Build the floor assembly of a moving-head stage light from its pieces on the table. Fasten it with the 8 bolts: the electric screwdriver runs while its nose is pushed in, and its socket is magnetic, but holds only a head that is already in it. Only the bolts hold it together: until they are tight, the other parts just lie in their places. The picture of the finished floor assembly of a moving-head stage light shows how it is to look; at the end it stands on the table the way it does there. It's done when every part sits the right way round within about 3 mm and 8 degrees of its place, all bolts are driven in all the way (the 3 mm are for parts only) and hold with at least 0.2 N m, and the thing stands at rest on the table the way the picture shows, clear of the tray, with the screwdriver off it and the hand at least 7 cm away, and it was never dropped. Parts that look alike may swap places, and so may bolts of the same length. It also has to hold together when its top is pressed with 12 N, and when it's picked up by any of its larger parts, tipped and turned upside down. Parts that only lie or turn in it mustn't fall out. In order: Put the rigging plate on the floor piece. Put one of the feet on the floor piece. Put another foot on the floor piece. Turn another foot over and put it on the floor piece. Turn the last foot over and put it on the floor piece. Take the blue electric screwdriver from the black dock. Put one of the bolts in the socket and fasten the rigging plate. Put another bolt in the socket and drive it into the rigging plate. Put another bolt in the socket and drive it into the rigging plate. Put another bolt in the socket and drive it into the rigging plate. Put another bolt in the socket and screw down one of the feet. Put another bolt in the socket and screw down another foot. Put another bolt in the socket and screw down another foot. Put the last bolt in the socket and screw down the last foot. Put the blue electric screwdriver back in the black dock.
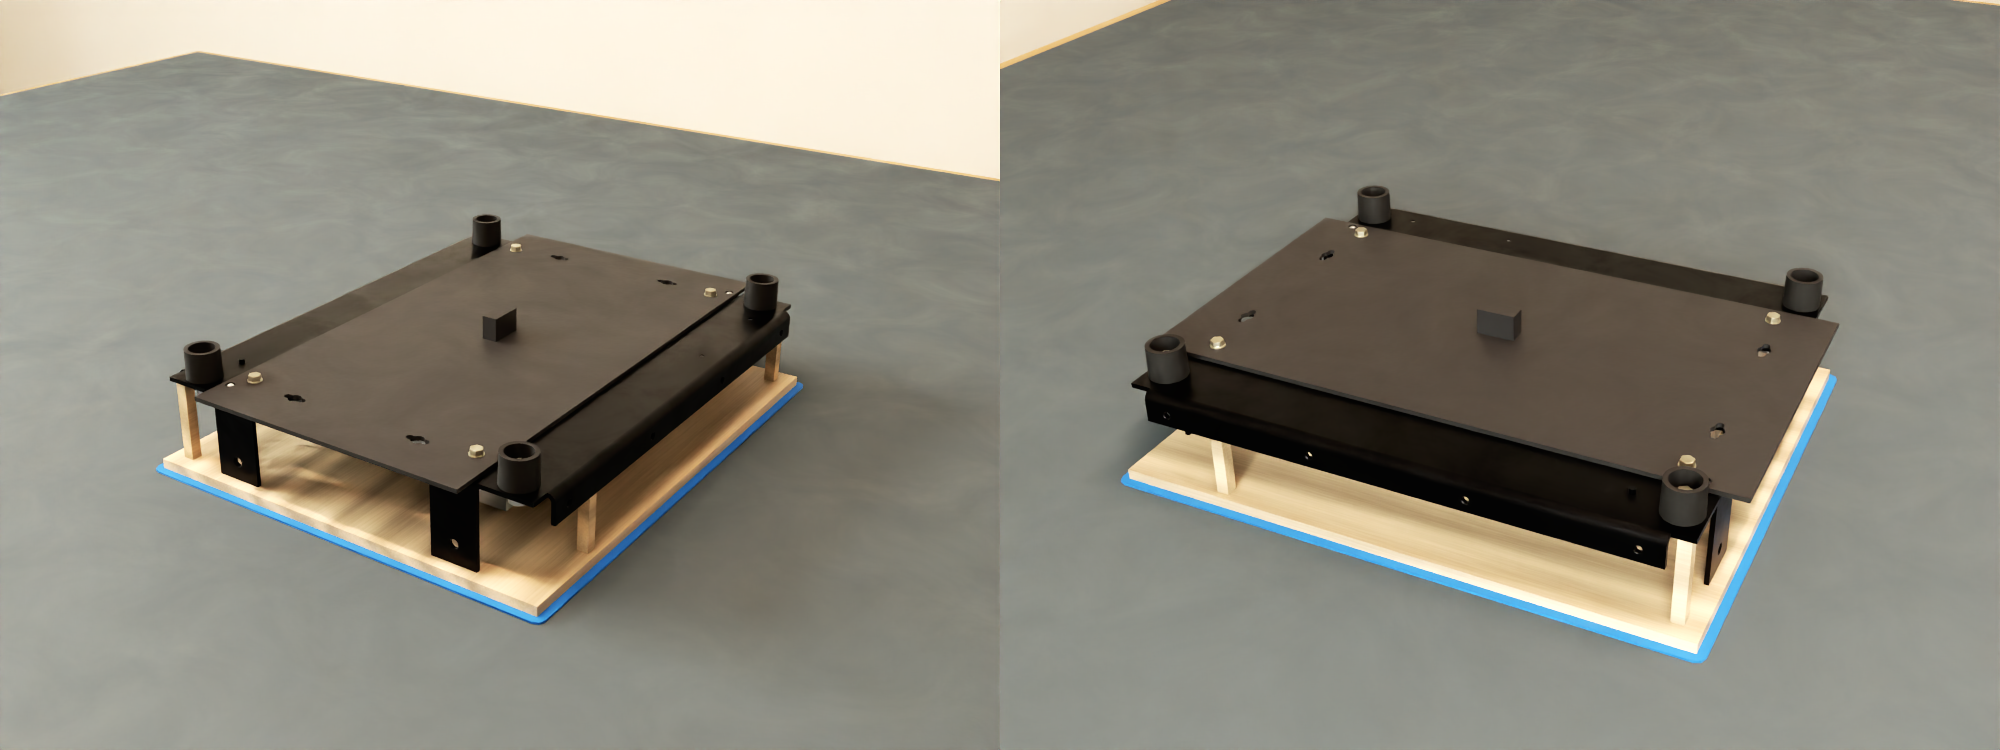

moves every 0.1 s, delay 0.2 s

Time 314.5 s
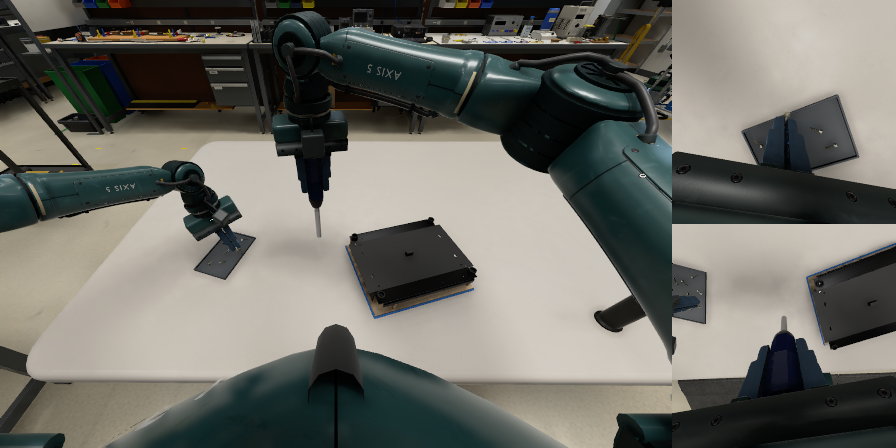C546 R490571339500600500598500517029e557527308 L435624346526596496424518438002e389545286 E500545

R493502500 L535490494483484471500
L535491495482486471500
L535492495481488471500e509525502
L534491494479489471500
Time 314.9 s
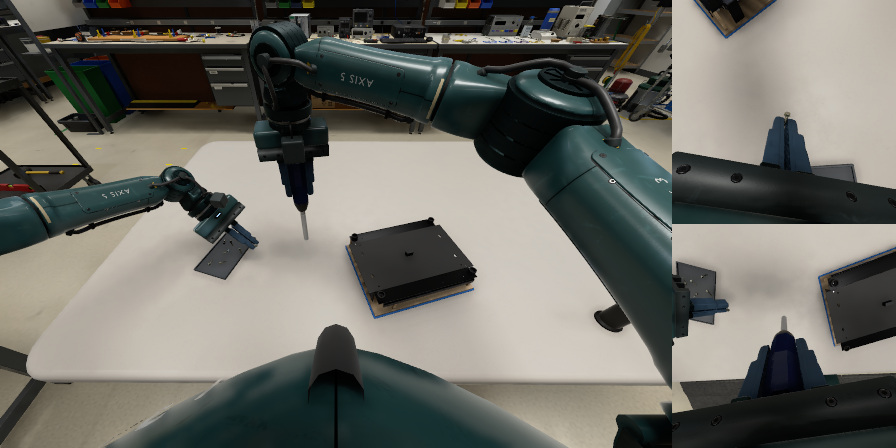C546 R483573339500600500598500517029e550528308 L450620344566574488453529417002e388554284 E500545

L533491494479491472500
L532492494479494474500
L531493495482496478500
L530495495486498484500
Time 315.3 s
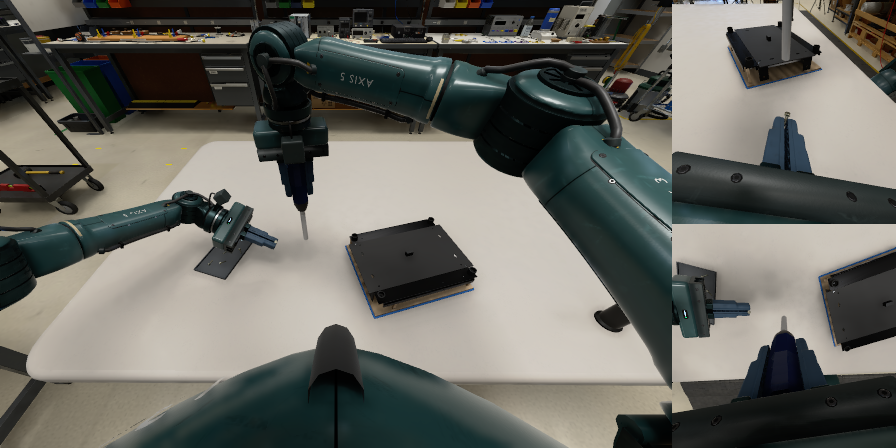C546 R483573339500600500598500517029e551528308 L465617342592536485477517404002e393565285 E500545

L527497495491499490500
R500500500 L524498496496499495500
L518499497
L512501498
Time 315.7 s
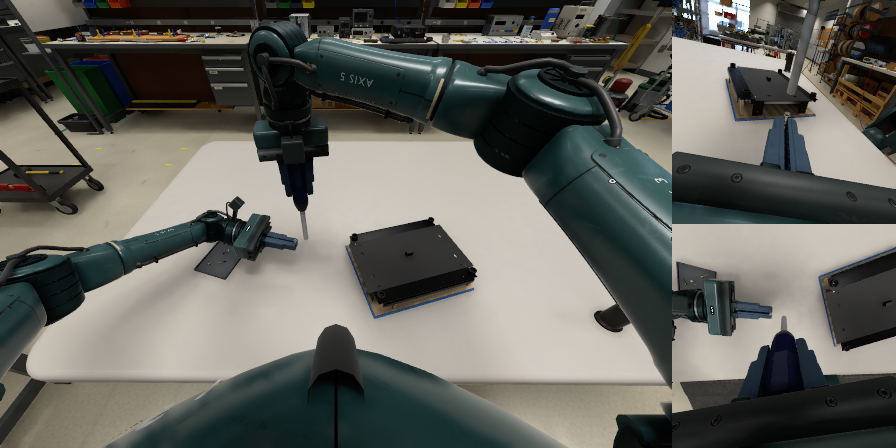C546 R483573339500600500598500517029e550528308 L477615339598509483483500401002e400575286 E500545

L506501499
hold
hold
hold
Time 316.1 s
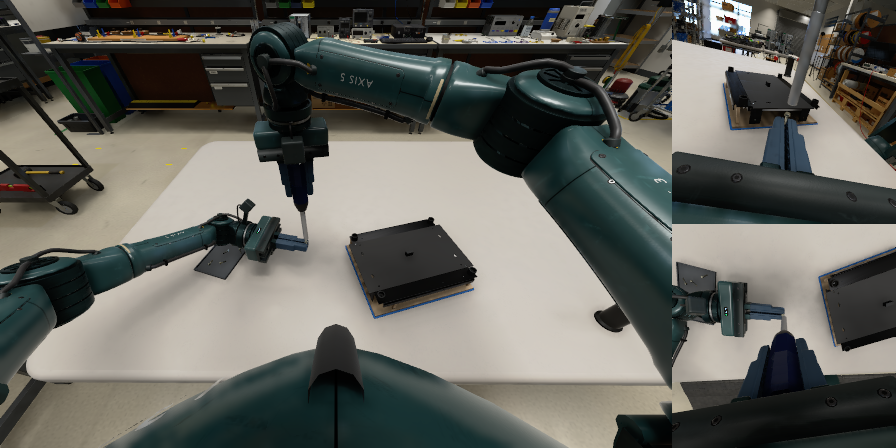C546 R483573339500600500598500517029e550528308 L483615339598507484484500401002e401576286 E500545

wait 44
R500501501
R499504502
R499506501 L500499500
R499507500
R500505501
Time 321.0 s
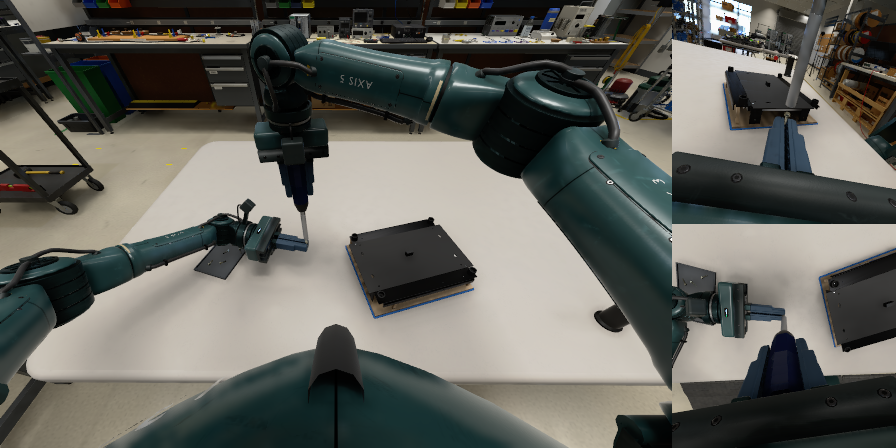C546 R483574339500600500598500517029e550529308 L483615339598507484484500401002e401576286 E500545

R500502502
hold
R498500500
R498500498
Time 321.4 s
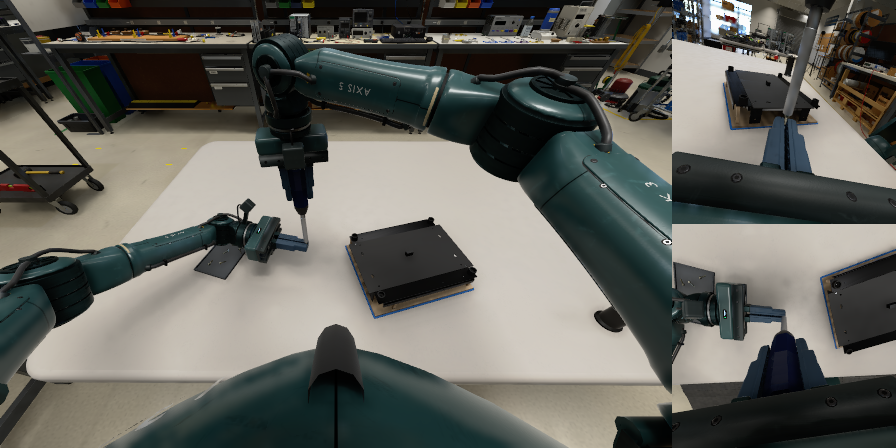C546 R483576340500600500598500517029e550530308 L483615339598508484484500401002e401576286 E500545

R499500497
R501500497
R503501498
R503501500
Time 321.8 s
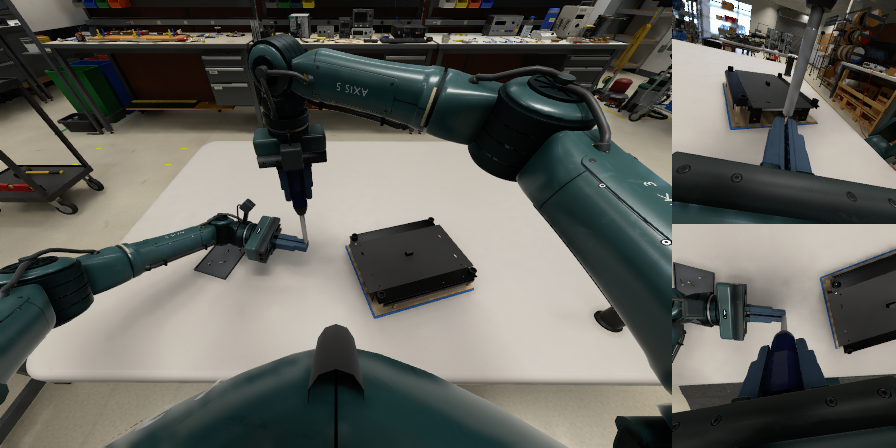C546 R483576339501600501598499517029e550530308 L483615338598507484484500401002e401576286 E500545

R503501501
R501501502499500500500
R500501503
R498504502
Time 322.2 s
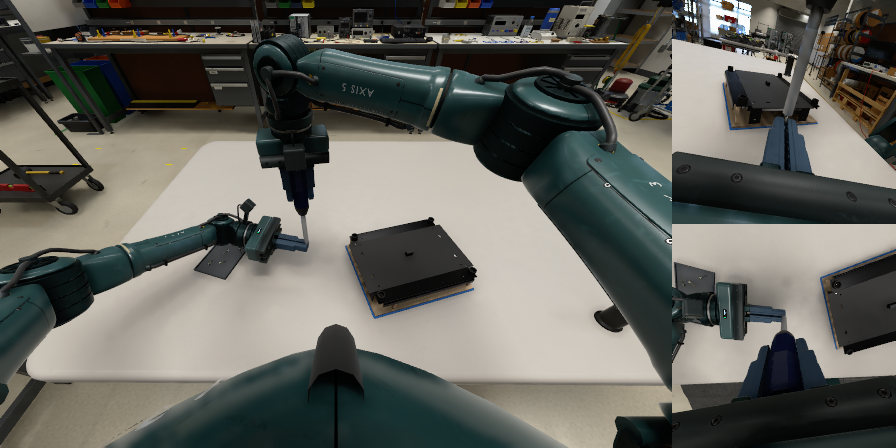C546 R483576339500600501598500517029e551530308 L483615338598508484484500401002e401576286 E500545

R498508499
R499508498
hold
R500503499
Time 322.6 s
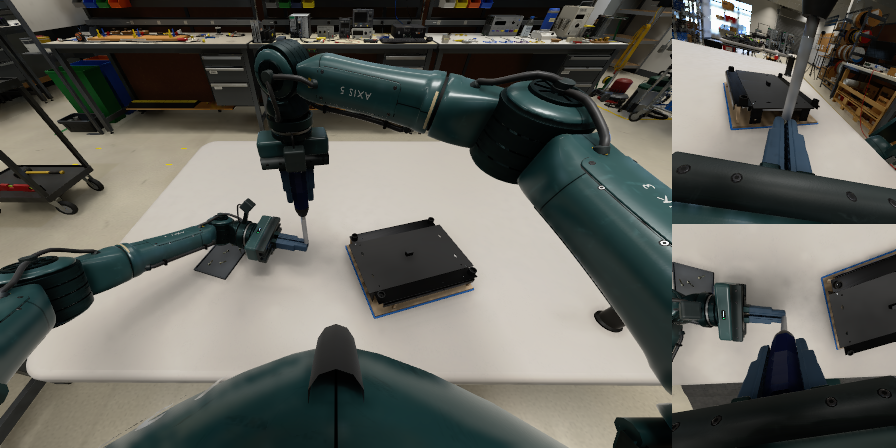C546 R483578339500600500598500517029e550531308 L483615339598508484484500401002e401576286 E500545

R500503499
hold
R501503500
L501498500500500499509
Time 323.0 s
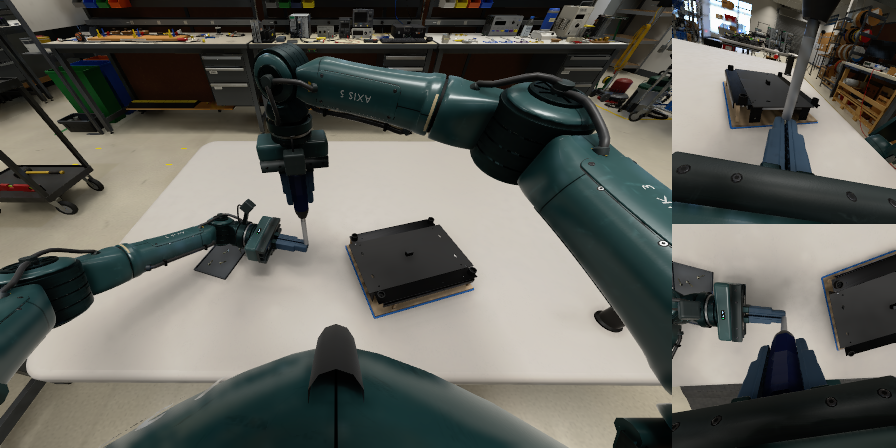C546 R483579339500600501598500518029e551531308 L483615338598508484484500401002e401576286 E500545

R500503501
R500500500
R499497500 L500498500
R499497499
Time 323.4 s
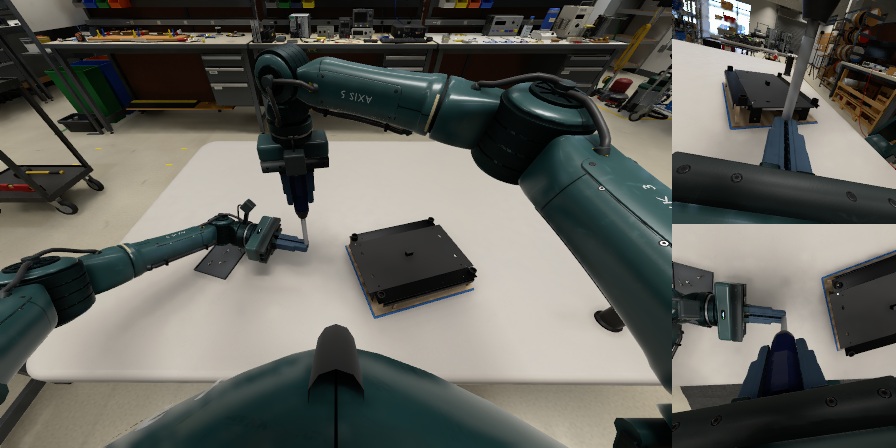C546 R483579339500600500598500518029e551531308 L483615339598508483483500401003e402576286 E500545

hold
hold
hold
hold
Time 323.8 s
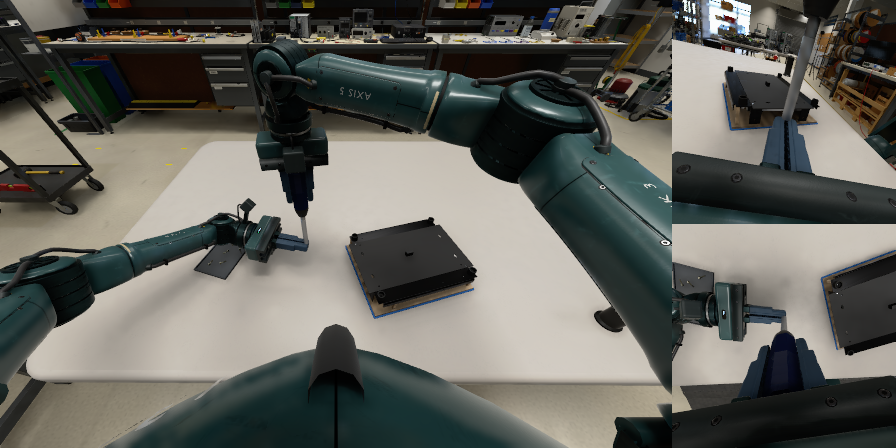C546 R483578339500600501598500517029e551530308 L483615339598507484483500401002e401576286 E500545

hold
L500499500
hold
L500500500500500500514
L500500500500500500507
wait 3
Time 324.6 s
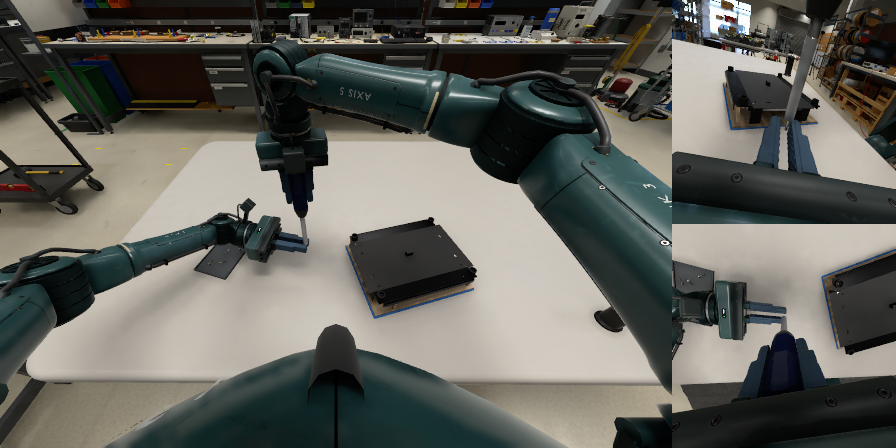C546 R483578339500600500598500518029e551531308 L483615339598508484483500401010e401576286 E500545

hold
R500499500
hold
R500497500
R500495500
R500493500 L500500500
R500491500
R500490500
